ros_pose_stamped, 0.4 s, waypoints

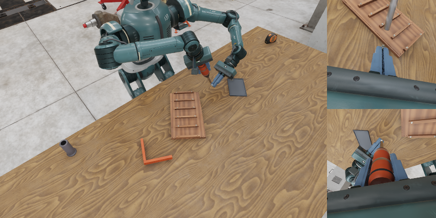R 437 21 256, 0 47 -88, -57 -72 -39, 36. L 434 120 96, 0 -81 -58, -100 0 0, 2. Base. Camera 920 -545 851, -54 36 -76, 62 78 -7
right_pose: {position: {x: 0.4375, y: 0.0208, z: 0.2557}, orientation: {x: -0.926, y: 0.291, z: 0.073, w: 0.231}}
right_gripper: {position: 0.0364}
left_pose: {position: {x: 0.4344, y: 0.1202, z: 0.0956}, orientation: {x: 0.627, y: -0.630, z: 0.325, w: 0.322}}
left_gripper: {position: 0.0016}
base: {forward: 0.0000, left: 0.0000, turn_left: 0.000}

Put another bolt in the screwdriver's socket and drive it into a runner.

right_pose: {position: {x: 0.4373, y: 0.0206, z: 0.2563}, orientation: {x: -0.925, y: 0.291, z: 0.073, w: 0.232}}
right_gripper: {position: 0.0000}
left_pose: {position: {x: 0.4345, y: 0.1170, z: 0.0991}, orientation: {x: 0.627, y: -0.630, z: 0.325, w: 0.322}}
left_gripper: {position: 0.0004}
base: {forward: 0.0001, left: 0.0001, turn_left: 0.000}
